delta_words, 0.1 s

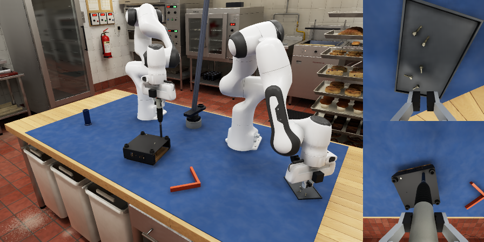R -126 450 1247, 0 100 0, 79 0 -61, 30. L 489 672 859, 0 100 0, 96 0 28, 9. Camera 717, -1 40 91, 100 3 0

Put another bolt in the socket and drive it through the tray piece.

R left 2 down 1 away 2 tipaway 0 close 30 L tipaway 0 open 1
